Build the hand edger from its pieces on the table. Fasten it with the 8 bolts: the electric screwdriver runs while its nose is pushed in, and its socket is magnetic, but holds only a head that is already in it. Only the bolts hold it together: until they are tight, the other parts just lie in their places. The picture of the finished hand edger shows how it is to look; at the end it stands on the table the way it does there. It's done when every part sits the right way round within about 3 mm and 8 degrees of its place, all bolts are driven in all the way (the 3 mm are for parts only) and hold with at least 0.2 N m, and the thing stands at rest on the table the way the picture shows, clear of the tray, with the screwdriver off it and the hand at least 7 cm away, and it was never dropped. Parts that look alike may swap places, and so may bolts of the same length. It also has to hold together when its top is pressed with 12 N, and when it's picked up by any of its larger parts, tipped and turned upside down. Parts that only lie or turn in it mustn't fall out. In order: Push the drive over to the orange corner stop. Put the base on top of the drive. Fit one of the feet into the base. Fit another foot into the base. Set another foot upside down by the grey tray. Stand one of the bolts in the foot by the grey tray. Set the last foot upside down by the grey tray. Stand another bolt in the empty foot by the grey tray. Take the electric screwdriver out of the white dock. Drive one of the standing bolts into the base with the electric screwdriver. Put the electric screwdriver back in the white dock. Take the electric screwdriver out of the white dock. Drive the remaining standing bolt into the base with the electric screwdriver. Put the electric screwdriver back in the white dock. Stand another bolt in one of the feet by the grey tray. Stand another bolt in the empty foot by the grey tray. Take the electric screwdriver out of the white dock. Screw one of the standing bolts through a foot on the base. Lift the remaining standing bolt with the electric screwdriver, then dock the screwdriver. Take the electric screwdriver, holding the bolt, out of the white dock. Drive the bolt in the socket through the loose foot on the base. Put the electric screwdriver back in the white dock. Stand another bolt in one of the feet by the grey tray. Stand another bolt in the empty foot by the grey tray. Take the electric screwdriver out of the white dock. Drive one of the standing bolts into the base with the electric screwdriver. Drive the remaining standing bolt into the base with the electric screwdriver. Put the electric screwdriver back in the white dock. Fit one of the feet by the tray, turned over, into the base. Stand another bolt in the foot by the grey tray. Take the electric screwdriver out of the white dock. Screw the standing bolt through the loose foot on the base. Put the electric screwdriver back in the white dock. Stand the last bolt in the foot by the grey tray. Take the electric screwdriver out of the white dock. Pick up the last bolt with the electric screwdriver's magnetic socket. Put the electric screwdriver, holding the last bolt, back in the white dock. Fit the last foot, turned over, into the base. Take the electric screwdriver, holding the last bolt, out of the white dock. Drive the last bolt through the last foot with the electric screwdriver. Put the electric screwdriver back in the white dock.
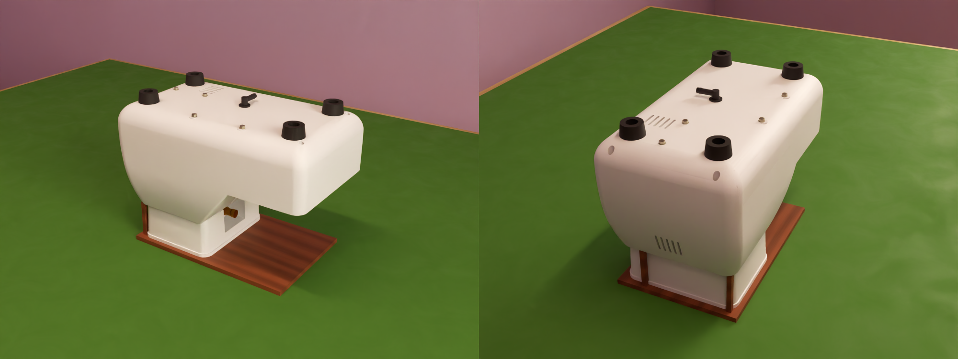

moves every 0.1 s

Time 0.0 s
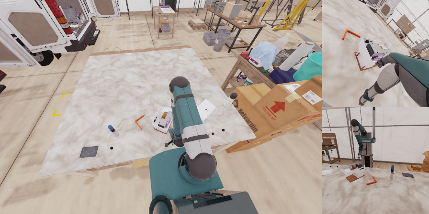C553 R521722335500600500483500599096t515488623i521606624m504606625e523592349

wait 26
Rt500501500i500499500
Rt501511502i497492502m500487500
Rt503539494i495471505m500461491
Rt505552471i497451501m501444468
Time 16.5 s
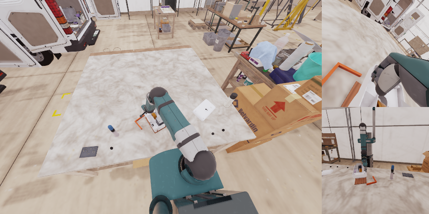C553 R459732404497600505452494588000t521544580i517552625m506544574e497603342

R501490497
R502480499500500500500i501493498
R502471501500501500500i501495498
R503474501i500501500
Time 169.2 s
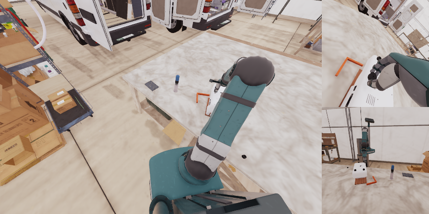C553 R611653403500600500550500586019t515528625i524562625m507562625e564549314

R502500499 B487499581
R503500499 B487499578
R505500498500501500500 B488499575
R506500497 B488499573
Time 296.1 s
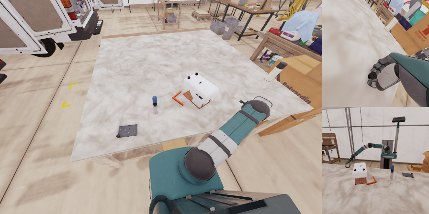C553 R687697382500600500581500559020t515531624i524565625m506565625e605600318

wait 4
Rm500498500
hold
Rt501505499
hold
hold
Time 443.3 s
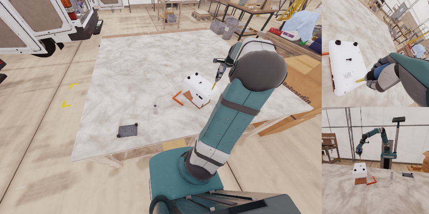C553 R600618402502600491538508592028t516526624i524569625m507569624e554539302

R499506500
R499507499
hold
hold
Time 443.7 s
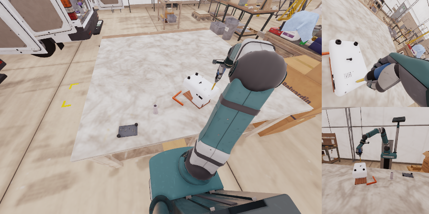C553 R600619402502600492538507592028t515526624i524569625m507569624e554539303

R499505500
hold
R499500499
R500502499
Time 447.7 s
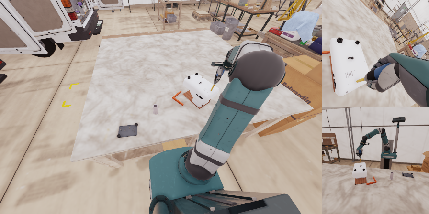C553 R600622402502600491537507593028t516526624i524569625m507569624e554540303

R500505499
hold
R500505500
R500506500
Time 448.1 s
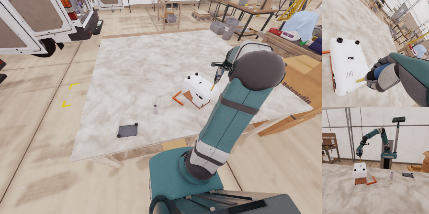C553 R600623402502600491537507593028t516526624i524569625m507569624e554540304

hold
R500505499
hold
R500505499
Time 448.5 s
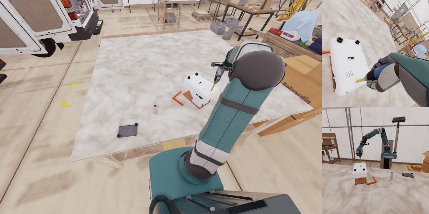C553 R600623402502600491537507593028t516526624i524569625m507569624e555540304

hold
R500506499
hold
hold
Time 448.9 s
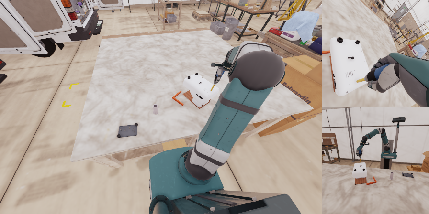C553 R600623402502600491537507593027t509526624i524567625m507570624e555540304

Rt512528491m499485495
Rt516528491i497490497
Rt511529490m499486495
Rm499487495
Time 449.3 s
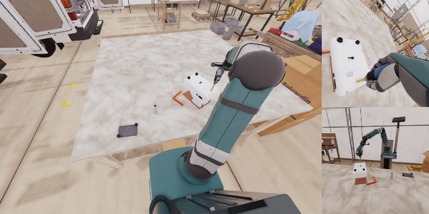C553 R600623402503600491537507593028t516526624i524569625m506568624e554540304

Rt504529489i498487496
Rt503529490m500488496
hold
Rt502528490
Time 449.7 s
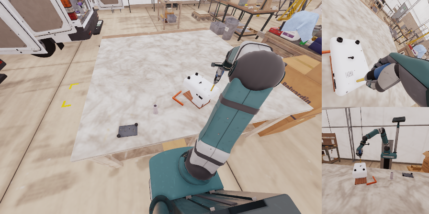C553 R600623402502600491537507593028t517526624i523569625m506568624e555540304

hold
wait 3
Rt502528490
hold
Rt501528490
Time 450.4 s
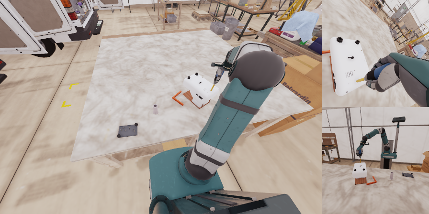C553 R600623402502600491537507593028t517526624i523569625m506568624e555540304

hold
hold
R500502500
R500497500
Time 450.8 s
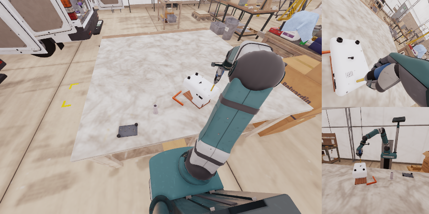C553 R600623402502600491537508593028t516526624i523569625m506568624e555540304

R500493500
R499490500
R498486500
R495485500
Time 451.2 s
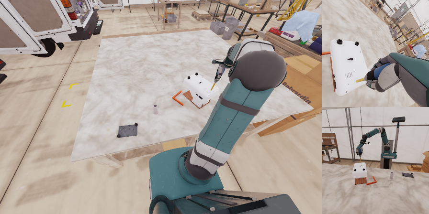C553 R599618402502600491537508593028t516526624i523569625m506569624e554539303

R487487503500498500500t501528490
R476487505500495500500
R464486506500493500500
R456486506500492500500
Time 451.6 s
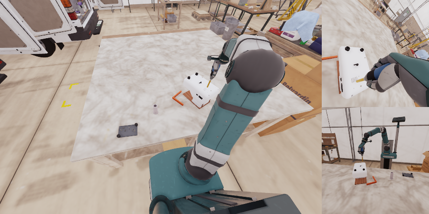C553 R588613404503600491529508595028t516526624i523569625m506569624e550538301

R452486506500491500500
R451486506500490500500
R449490504500490500500
R446497502500490501500
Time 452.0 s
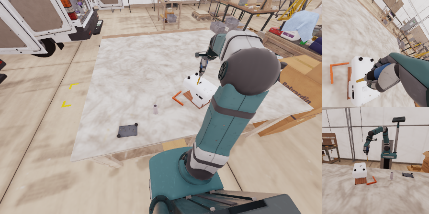C553 R567609406504600491515508599028t516526624i523569625m506569624e545536298

R445505501500490501500
R447510500500490500500
R449515497499490500500
R451519495499490500500
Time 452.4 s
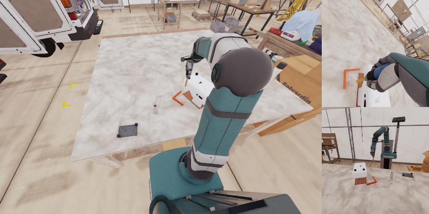C553 R545614405506599491499509600028t516526624i523569625m506569624e540535296

R452520493500491500500m500487495
R451520490500491501500
R451519487500490501500
R452519485500490500500t501528490
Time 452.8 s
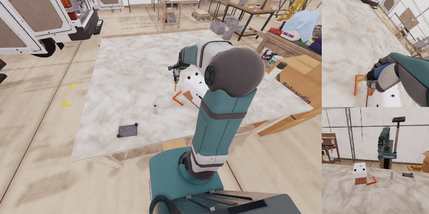C553 R526623401507599492485509598028t516526624i523569625m507569624e536535296

R454519484500490500500
R454519483500490500500
R454520481500490501500
R454521480500490501500
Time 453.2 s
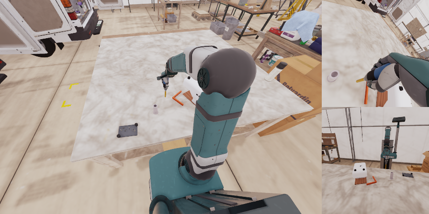C553 R507632394508599493470509595028t515526624i523569625m507569624e532535295

R455521479500490501500
R458520477500490501500
R465517478500492501500
R474512483500494500500
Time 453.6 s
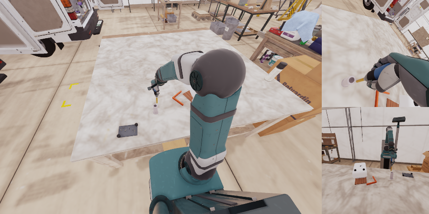C553 R492640386509599495459508591028t515526624i523569625m507569624e528535295

R484507490499496500500
hold
R497500498
Ri499487497
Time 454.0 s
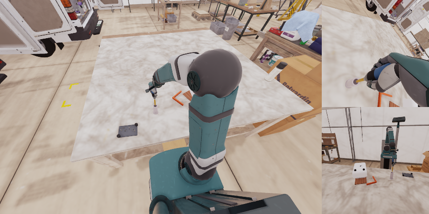C553 R488642383509599494456509589028t515526624i523569625m507569624e526536295

hold
hold
hold
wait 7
Rt503528491
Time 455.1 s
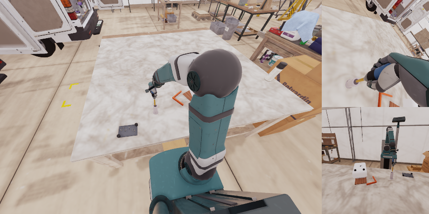C553 R488642383509599494456509589028t515526624i524569625m507569624e526536295

hold
Rt503528490
hold
R500504501
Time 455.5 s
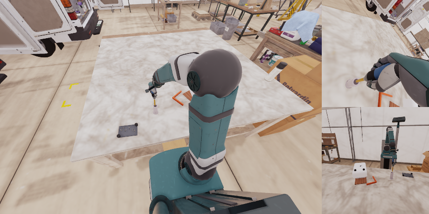C553 R488642383509599494456509589028t515526624i524569625m507569624e526536295

R501512501501500500500
R501520500
R501525499
R501528500
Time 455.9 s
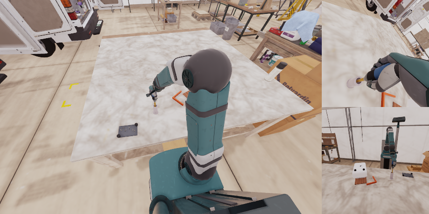C553 R488652383509599495456509589028t515526624i524569625m507569624e525538300

R501530502
R501526501
R500519498
R500512498
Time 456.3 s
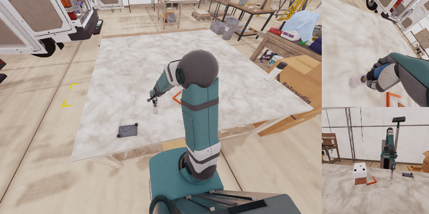C553 R489662384509599495456509589028t515526624i524569625m507569624e522541307

R500509499
R500508500
R500508500t503528490
R500507500
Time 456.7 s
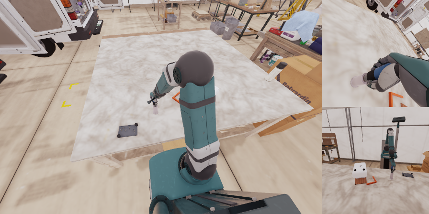C553 R489666383509599495456509589028t515526624i524569625m507569624e521543310

R500507500
R500505500
hold
hold
hold
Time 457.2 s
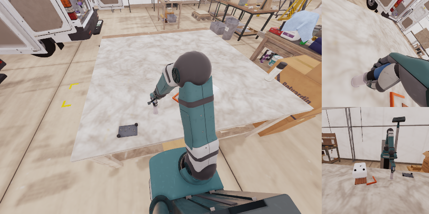C553 R489668384509599495456509589028t516526624i524569625m507569624e520544311

hold
R500500499t502520494i498491498m499491497
Rt501506499i499497500m500497499
Rt500499500i500501500m500501500
Rt500497500i500503500m501503500
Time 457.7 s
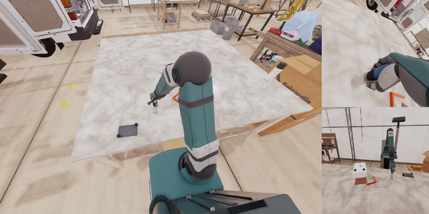C553 R489668383509599495456508589031t516524625i524570626m507570625e520544311

Rt500494500i500505500m500505500
Rt500494500i500506500m500506500
Rt500494500i500503500
Rt500498500i499500500m500500501
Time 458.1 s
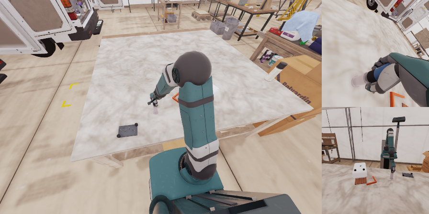C553 R489668383509599495456509589043t515518624i524576626m507576625e520544311

Rt500493500i500506500m500505501
Rt500487500i500514500m500513500
hold
hold
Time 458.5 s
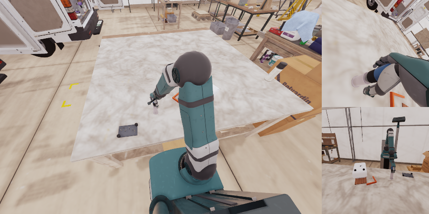C553 R489668383509599495456509589065t515507625i524587626m507587625e520544311

hold
hold
R500498500
R499489500
R499479500
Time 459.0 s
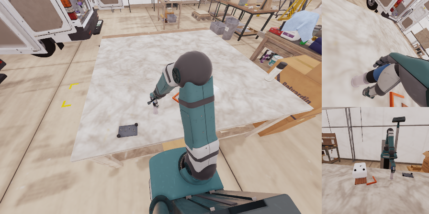C553 R488667383509599495456509589070t515505624i524589626m507589625e521543310

R500467500
R501459500
R501457500
R500461500
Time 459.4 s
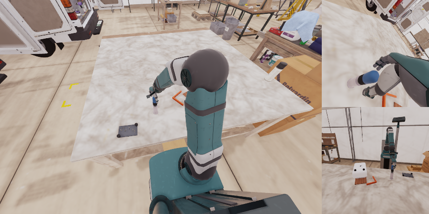C553 R488653383509600495456508589070t515505624i524589626m507589625e524538300

R500471500
R501481500
R501491500
hold
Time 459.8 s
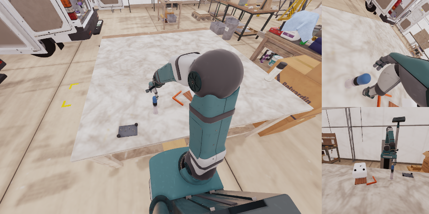C553 R489641383509599495456508589070t515505624i524589626m507589625e527535295

hold
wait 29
Rt500499500i499501500m500499500
Rt500495500i497505500m499486496
Rt500490500i495511500m498466481
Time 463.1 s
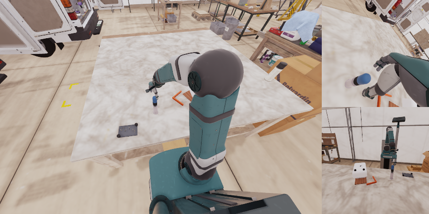C553 R489641383509599495456509589070t515502624i522593626m506580622e527535295

Rt500486499i494510500m499461462
Rt500488498i494510498m501472461
Rm501488474
hold
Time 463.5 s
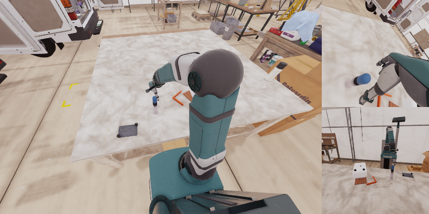C553 R489641383509599495456508589071t515489623i516604624m506545582e527535295

Rt500499500m500498493
Rm500500495
hold
hold
R499500500t500505501i500496501
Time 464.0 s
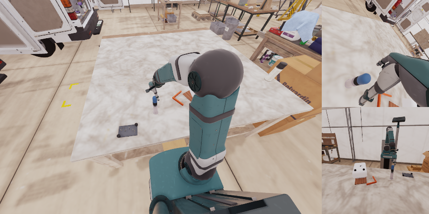C553 R489641383509599495456508589072t515488623i515605624m506544575e527535295

R493505498500499500500t500512502i500489502
R486512494500498501500t500513501i500488501
R478520489500497502500t500512498i500487495
R472524484501496503500t500510493i500489491
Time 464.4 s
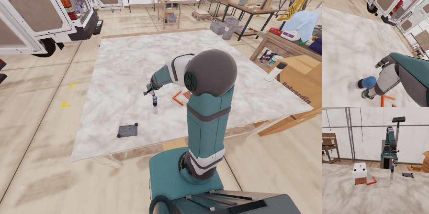C553 R483646381508600495453508588051t515502624i515590625m506544575e524536297

R468527482501495503500t500512485i501487483
R465528482500495503500t501510485i501489487
R465529481500495503500t501511489i501490492
R467529479500496503500t501512495i501491498
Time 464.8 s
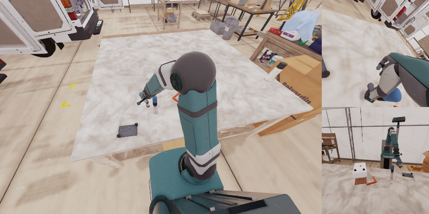C553 R469658374504600496447505584029t516516609i516575608m506544575e517540302

R468529478500496503500i501488500
R467529478500495503500t501510499i501488500
R467530477500495503500i501489500
R468530476499496504500i501494500
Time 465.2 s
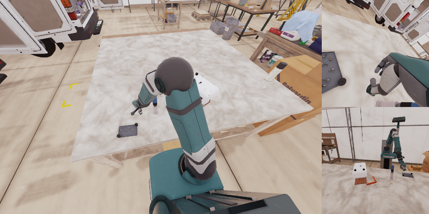C553 R455671365500600496440503580009t517528607i518561608m506544575e507546306

R471529474499496503500t500506500
R473528472499495503500t500506500
R473526473500495503500t500499499i501495498m500500499
R474524475500496503500t501504496i502490495m500500497
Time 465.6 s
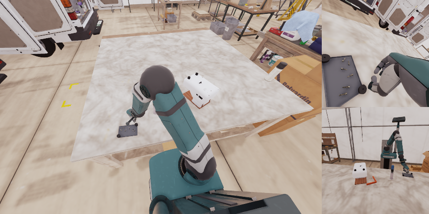C553 R444684354496600495435502576002t517534606i519558608m506544574e496553309

R480520480499497503500t501509494i502487492
R486514486499498502500i501492495m500500497
R493507493t500497503i498508504m500500502
Rt500498502
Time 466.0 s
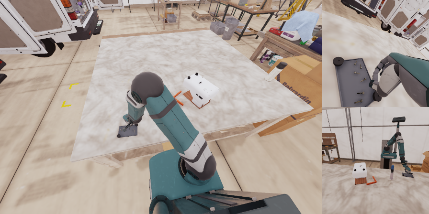C553 R437690348494600494432501574000t518538603i520551604m506544571e490557309

Rt500498503
R500500499
hold
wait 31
R498503498500499500500t500502500i500499500
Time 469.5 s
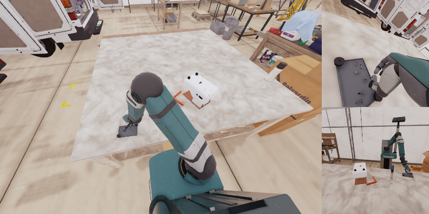C553 R437690348494600494432501574000t518536606i519557608m506544574e490557309

R494510495500498500500t500504499i500497499m500500499
R492516492500497500500t500505498i500496498m500500497
R493518492t500505498i500496498
R495516494500498501500t500504498i500497498m500500497
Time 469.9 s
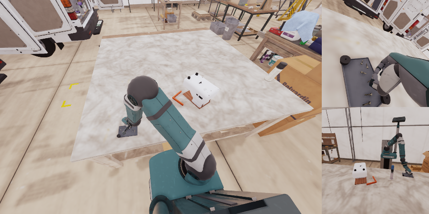C553 R435696345494600493430501572000t518541605i519554606m506544571e486562310

R499513497i500497499m500500497
R502509500500500500500t500503499m500500497
R504504503500501500500m500500497
R506500504500502500500i500497499m500500497
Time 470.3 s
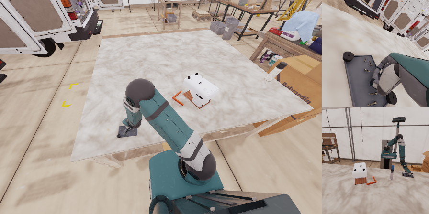C553 R435700345494600494430500571000t518542605i519553606m506544568e484565311

R506500505t501503499m500500497
R506500506500502500500t501504499m500500497
R507499507500502500500i501497499m500500497
R509499508500502500500t500504498m500501498
